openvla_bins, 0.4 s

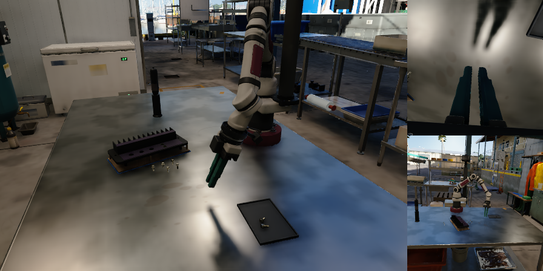R 21 125 786, -35 84 41, 29 51 -81, 10. Camera 480, -2 -92 -40

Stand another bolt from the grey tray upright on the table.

171 141 95 133 97 79 32
